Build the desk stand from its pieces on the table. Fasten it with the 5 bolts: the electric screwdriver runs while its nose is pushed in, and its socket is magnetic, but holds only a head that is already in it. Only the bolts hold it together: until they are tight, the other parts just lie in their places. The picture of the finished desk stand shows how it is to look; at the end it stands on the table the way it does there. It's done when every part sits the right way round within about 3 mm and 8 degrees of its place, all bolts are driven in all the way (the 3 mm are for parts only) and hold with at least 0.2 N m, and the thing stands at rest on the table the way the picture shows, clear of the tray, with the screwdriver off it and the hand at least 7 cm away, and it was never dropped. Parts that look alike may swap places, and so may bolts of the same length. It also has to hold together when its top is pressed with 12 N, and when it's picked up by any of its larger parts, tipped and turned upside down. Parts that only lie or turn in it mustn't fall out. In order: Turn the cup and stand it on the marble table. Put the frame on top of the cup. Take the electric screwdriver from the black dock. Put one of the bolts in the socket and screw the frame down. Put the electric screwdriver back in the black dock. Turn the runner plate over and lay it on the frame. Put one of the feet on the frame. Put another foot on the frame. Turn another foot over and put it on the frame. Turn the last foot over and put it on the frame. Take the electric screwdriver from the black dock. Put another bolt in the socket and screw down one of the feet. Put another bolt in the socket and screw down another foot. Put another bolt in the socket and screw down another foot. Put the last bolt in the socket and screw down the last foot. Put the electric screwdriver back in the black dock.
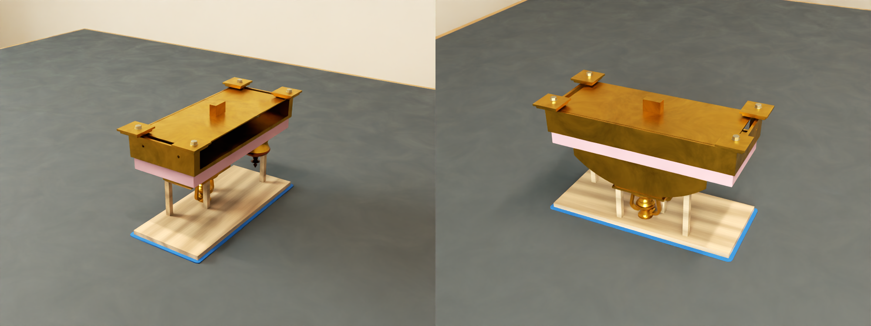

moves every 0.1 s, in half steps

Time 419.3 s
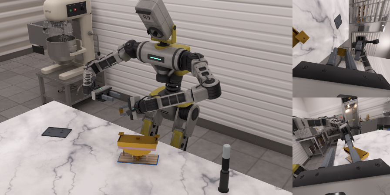C524 R457695680578500437437500422044e410692786 L463707661430546555485416551025e571664636

L496528452445520477500
L498528451447522476500
R500500500 L501530448449524475500
L501528448451526474500
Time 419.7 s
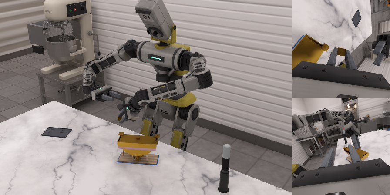C524 R457695680578500437437500422044e410692786 L462713650449576540484446582025e559652636

L501528448454528471500
L500526451455530468500e425464517
L500524451457532468500
L498522451461532468500
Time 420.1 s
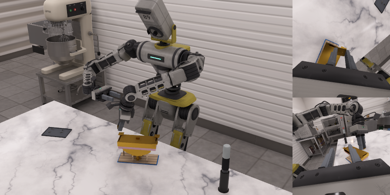C524 R457695680578500437437500422044e410692786 L462719639476595519496479598025e544645639

L499520455466530468500
L501518461471526471500
L500516472481520480500
L500518485490512487500
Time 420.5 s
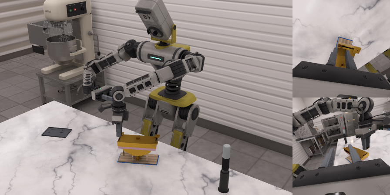C524 R457695680578500437437500422044e410692786 L462723630498600502513499599025e530645644

L501518493
L501512497497502499500
L500506500
hold
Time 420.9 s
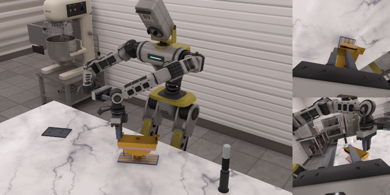C524 R457695680578500437437500422044e410692786 L462726629501600499516501599025e528646645

hold
hold
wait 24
L496506501
L492516501503500501500
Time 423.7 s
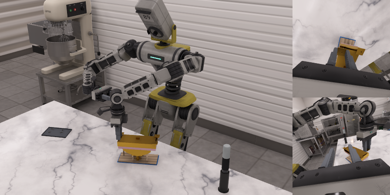C524 R457695680578500437437500422044e410692786 L462727630501600499516500599025e528647645

L492522501
L494520500
L497514499
L500508500
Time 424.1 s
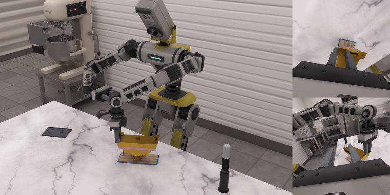C524 R457695680578500437437500422044e410692786 L461730630500600500516499599025e526650645

L500504500
L500504500
hold
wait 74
L500502500500500500517
